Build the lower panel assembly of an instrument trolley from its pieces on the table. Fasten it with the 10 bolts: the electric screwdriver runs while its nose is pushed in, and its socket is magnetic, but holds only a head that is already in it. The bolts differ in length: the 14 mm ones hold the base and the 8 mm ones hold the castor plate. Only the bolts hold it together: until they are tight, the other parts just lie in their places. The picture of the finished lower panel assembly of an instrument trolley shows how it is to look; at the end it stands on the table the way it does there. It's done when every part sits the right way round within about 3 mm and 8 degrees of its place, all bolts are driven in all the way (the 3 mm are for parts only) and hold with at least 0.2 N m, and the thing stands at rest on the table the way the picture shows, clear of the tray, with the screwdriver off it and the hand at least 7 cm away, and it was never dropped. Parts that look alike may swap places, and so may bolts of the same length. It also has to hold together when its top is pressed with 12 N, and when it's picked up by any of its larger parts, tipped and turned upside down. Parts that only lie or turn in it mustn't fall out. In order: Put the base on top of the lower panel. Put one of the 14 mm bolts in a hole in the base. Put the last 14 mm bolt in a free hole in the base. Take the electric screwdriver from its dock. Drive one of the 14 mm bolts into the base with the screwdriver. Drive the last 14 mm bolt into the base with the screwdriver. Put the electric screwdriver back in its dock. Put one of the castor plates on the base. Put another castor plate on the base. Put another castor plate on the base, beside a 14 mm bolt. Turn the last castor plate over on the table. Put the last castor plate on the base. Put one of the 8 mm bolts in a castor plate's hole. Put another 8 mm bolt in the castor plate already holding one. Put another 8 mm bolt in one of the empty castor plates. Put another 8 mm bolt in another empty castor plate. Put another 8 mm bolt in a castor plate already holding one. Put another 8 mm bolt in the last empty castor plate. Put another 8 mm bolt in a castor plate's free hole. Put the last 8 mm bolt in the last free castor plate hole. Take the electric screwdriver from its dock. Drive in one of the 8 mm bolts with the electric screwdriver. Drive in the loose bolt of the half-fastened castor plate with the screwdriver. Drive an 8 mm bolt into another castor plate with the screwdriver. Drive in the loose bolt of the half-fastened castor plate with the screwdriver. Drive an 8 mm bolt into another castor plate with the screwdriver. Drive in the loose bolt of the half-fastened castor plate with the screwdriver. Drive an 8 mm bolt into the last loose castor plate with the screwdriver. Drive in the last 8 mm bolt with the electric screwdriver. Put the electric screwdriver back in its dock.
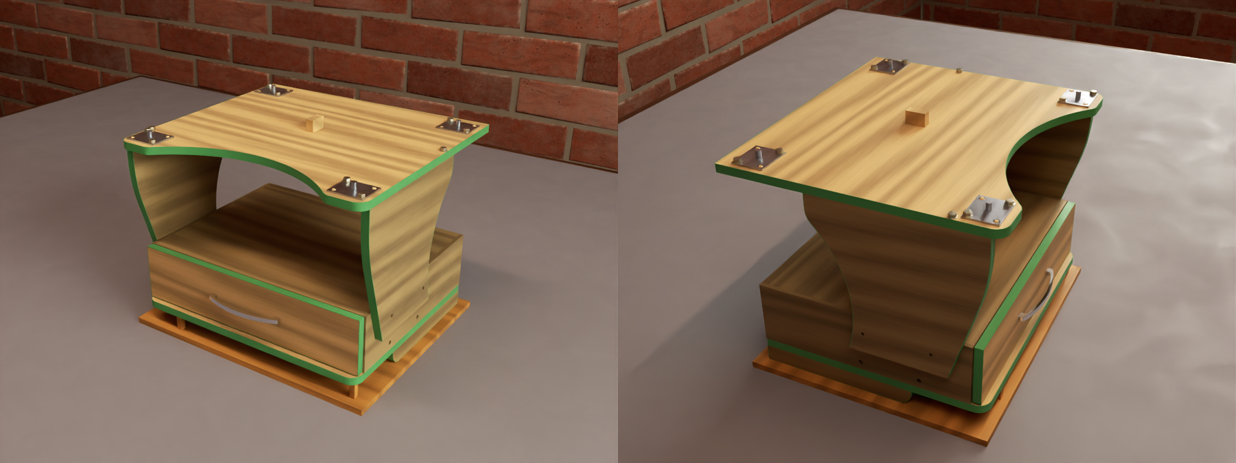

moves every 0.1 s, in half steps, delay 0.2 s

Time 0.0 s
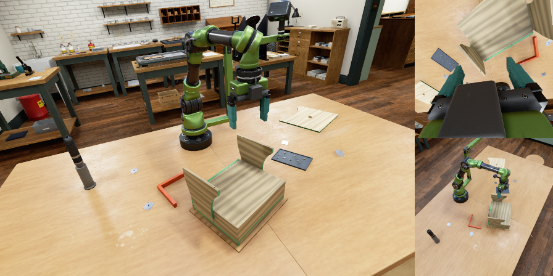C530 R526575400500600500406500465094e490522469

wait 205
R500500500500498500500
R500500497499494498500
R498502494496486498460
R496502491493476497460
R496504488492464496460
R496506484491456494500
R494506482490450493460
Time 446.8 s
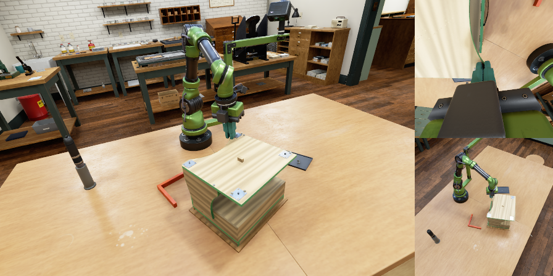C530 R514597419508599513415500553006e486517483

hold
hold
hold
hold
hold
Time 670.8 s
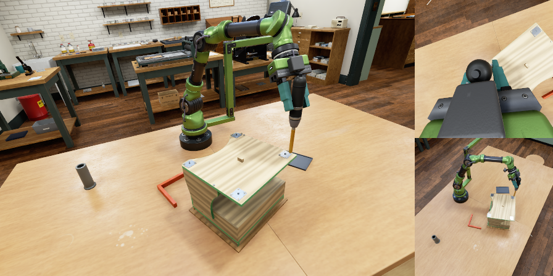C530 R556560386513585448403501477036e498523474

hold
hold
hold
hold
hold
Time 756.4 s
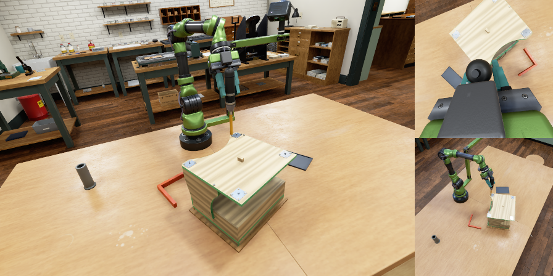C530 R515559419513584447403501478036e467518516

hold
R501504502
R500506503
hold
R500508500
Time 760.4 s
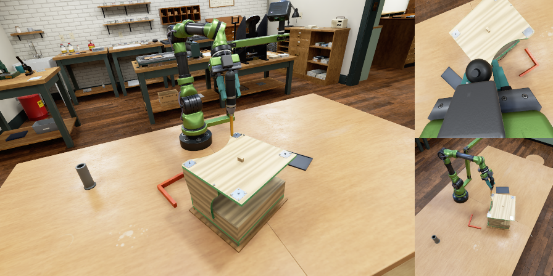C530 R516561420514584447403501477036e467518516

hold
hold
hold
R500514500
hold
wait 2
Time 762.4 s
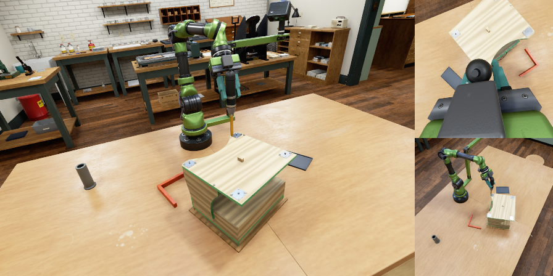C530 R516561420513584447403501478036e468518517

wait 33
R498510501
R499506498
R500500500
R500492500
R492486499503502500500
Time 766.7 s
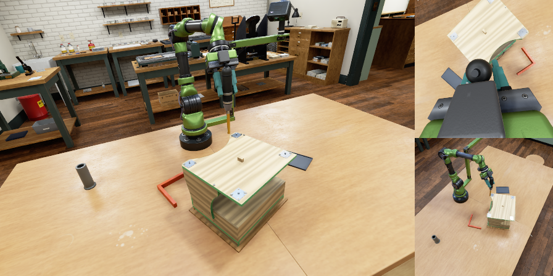C530 R510557418510584447401502484036e468518517

R395496477500532500500
R393500478501532502500
R394502480501532502500
R396502481500532500500
R394502483498532501500
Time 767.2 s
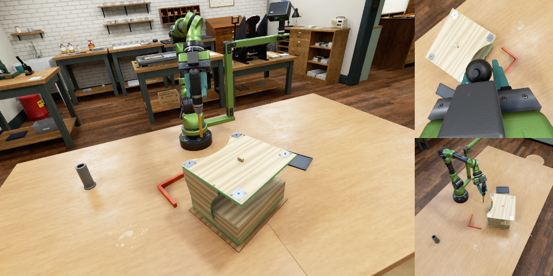C530 R483556412495585447401501512036e470518517

R393504485498532501500
R393506491501532502500
R393508495501532502500
R393508498500532500500
R392510501500530500500
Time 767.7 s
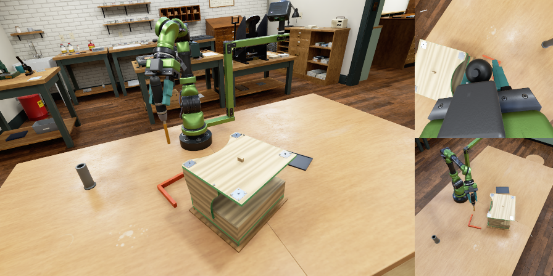C530 R451558408477585452410501544036e472517512

R391512502500530500500
R390512505498532501500
R393512508500532503500
R395516511501532502500
R398518512500532500500
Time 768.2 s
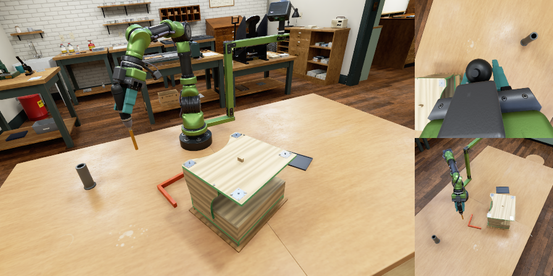C530 R424561408466585460425501566036e472515503

R399520513500532500500
R400522518498532501500
R400524522500532503500
R401524527501532502500
R402524531500532500500
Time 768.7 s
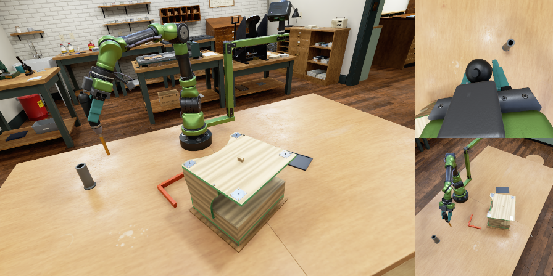C530 R396567412455585472448501585036e469516488

R403526533498530501500
R409528531498530501500
R424534528500526500500
R440540523500520503500
R460546516500514503500
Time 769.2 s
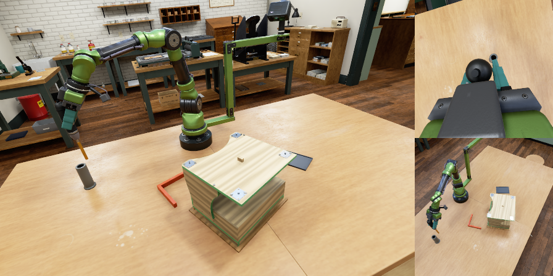C530 R370575421449585486475501597036e461520474

R481552511498508501500
R495554506
R501554502498500501500
R503556500
R504556499
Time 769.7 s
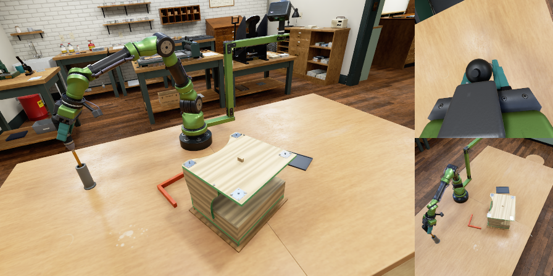C530 R362591424447584490484501599036e457522469

R503554500
R503548500
R503540500
R502530499
R500522500
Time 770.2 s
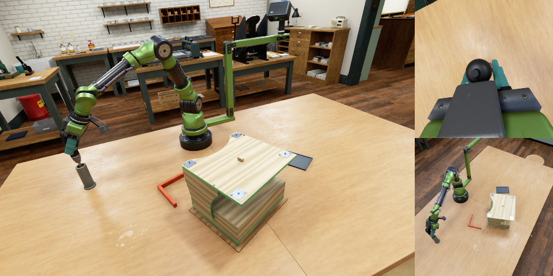C530 R363604424447584490484501599036e456525465

R501514502
R501508502
R500506500
R500504500
R500502500
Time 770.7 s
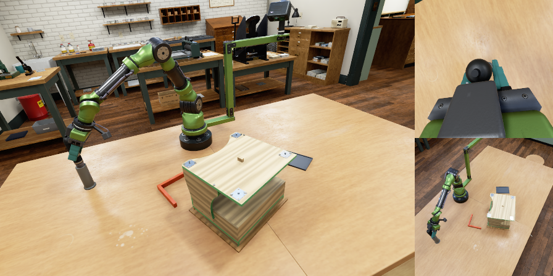C530 R363609424447584490483501599036e455526463

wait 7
R500504500500500500522
hold
hold
hold
hold
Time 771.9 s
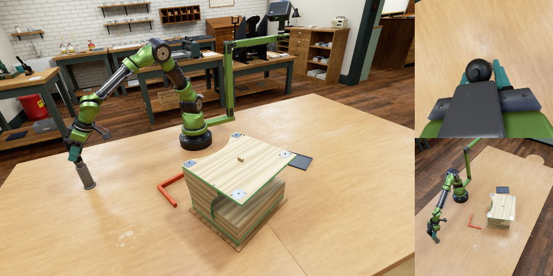C530 R363610424447584490483501599058e455526463

hold
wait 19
R503500500
R508500501
R520500503
R529500506
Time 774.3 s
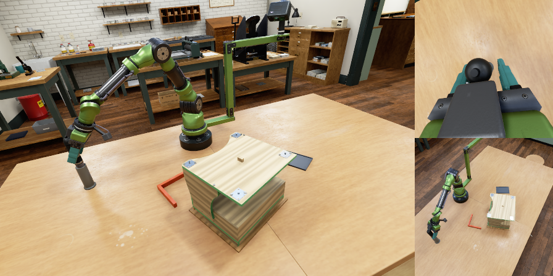C530 R364609424447584490483501599058e455526463

R536498506
R545498507
R547496508
R546494506502500499500
R541492505
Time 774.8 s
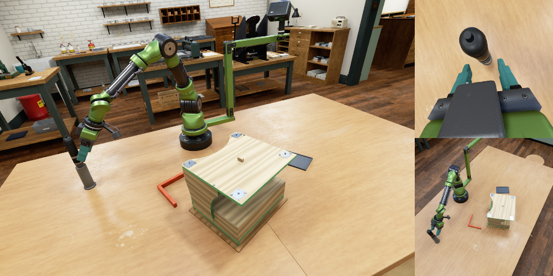C530 R374609426447584490483501599058e462522468

R536490506
R526492506
R517494503503500500500
R508496501
hold
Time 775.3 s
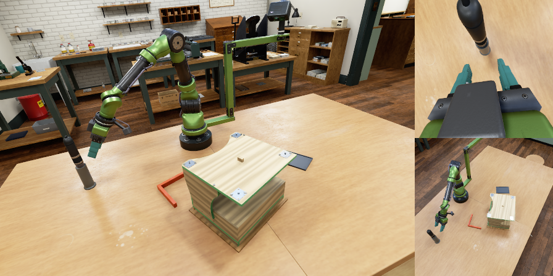C530 R382607427447584491483500599058e468519473

hold
hold
hold
hold
hold
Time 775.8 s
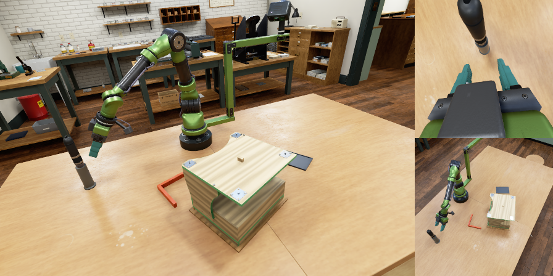C530 R383607428447584491483500599058e468519473

hold
hold
hold
hold
hold
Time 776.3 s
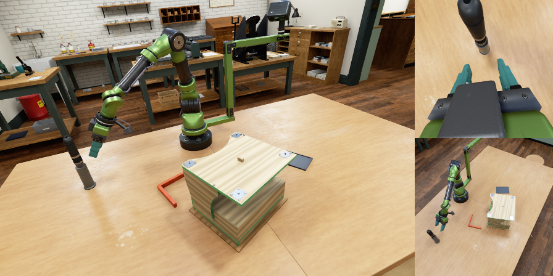C530 R383607428447584491483500599058e468519473

done
